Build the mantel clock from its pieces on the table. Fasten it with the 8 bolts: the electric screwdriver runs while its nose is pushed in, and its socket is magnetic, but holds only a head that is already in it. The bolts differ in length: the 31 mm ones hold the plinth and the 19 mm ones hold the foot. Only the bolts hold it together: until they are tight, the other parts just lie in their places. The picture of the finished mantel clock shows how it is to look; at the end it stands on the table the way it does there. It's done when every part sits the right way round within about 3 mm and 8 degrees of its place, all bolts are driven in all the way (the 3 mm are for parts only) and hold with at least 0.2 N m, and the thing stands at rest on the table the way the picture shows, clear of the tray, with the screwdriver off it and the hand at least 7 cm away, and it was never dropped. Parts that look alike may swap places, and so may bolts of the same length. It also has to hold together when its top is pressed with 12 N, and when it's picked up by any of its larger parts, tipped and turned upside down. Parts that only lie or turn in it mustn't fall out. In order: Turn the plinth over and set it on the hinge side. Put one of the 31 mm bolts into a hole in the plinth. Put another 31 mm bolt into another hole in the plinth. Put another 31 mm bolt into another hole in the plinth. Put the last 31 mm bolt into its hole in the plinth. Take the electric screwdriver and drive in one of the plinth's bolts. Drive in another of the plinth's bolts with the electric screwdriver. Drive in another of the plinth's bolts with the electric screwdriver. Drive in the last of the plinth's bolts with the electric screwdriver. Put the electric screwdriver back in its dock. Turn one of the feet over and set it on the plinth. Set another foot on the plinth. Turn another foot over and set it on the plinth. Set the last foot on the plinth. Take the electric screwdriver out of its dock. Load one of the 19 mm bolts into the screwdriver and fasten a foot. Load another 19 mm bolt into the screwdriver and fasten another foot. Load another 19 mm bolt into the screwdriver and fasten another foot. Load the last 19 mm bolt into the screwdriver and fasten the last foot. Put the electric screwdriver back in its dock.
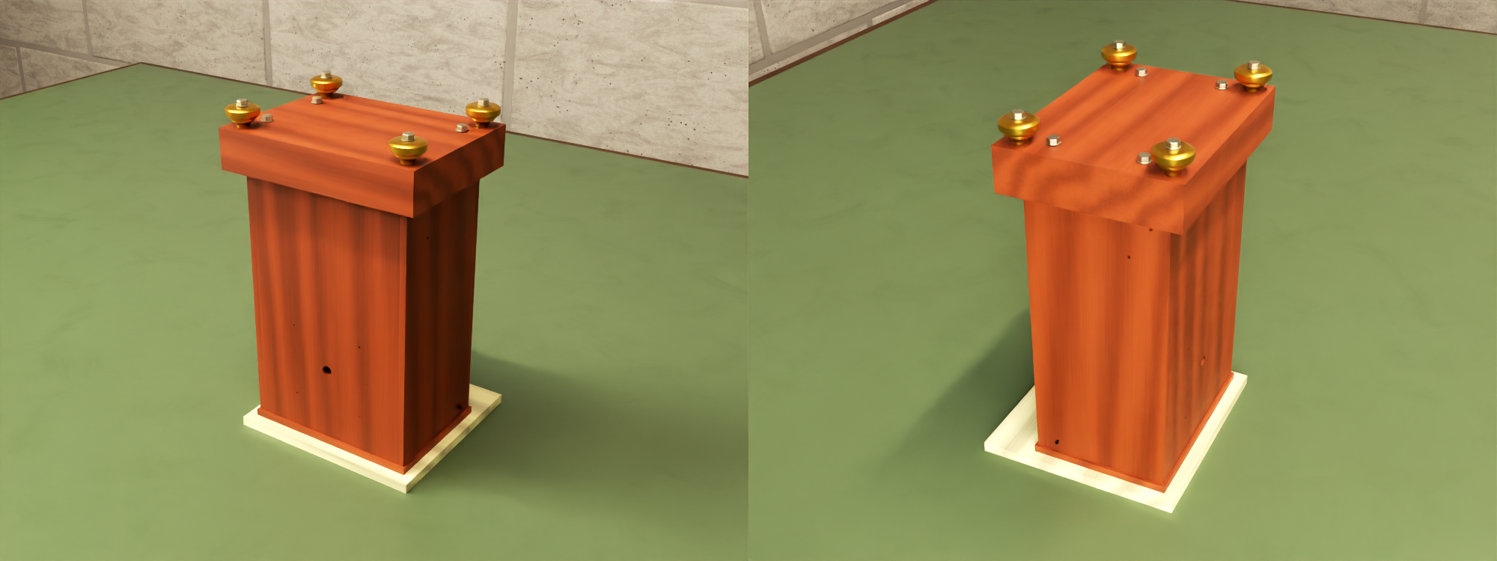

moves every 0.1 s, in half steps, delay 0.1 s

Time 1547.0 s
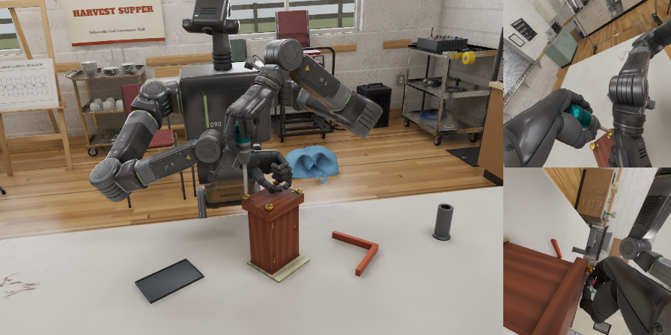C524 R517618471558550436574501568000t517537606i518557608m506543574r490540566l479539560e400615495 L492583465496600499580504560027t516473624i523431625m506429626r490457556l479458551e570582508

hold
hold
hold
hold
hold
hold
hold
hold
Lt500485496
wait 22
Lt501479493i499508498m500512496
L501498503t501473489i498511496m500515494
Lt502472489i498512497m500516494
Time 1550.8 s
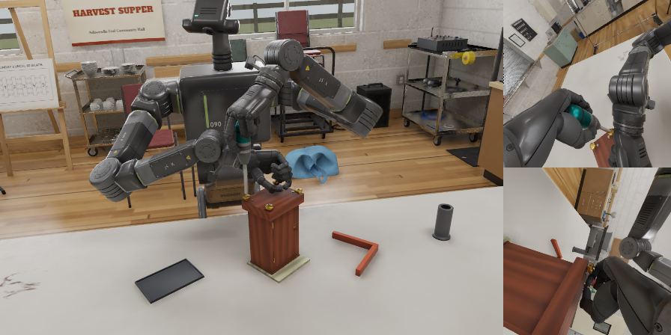C524 R517618471558550436574501568000t517537606i518557608m506543574r490540566l479539560e400615495 L492583465495600498580505560026t515472624i523432625m506430626r490457556l479458551e570582508

hold
L500504500
L501504503
L501504503
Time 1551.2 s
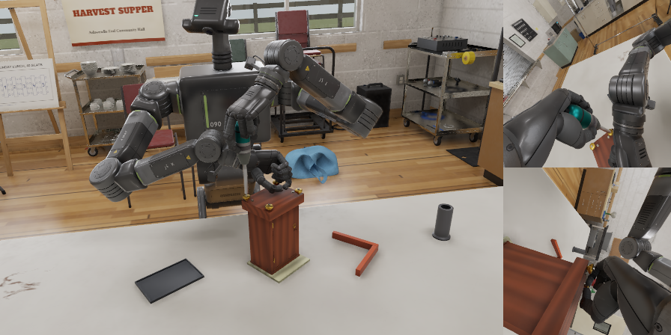C524 R517618471558550436574501568000t517537606i518557608m506543574r490540566l479539560e400615495 L492584465495600498580505560026t515472624i524433625m506430626r490457556l479458551e570583508

L499504502
L499506502
hold
L501506503
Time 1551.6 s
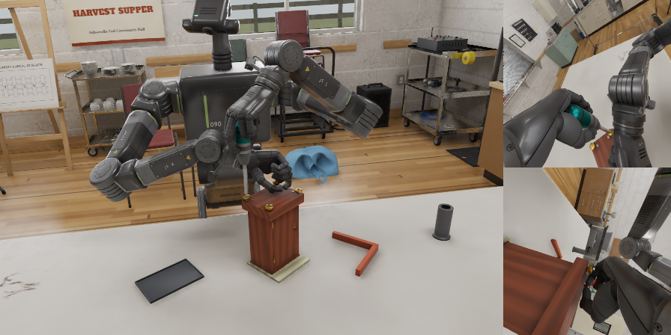C524 R517618471558550436574501568000t517537606i518557608m506543574r490540566l479539560e400615495 L492584465495600498580505560026t515472624i524433625m506430626r490457556l479458551e570583508

L501508503
hold
L500508500
L500508500
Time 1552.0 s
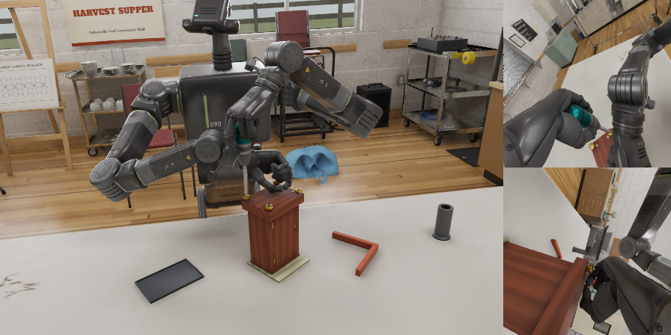C524 R517618471558550436574501568000t517537606i518557608m506543574r490540566l479539560e400615495 L492584465495600498580505560026t515472624i524433625m506430626r490457556l479458551e570583508

hold
L499508502
L499510502
hold
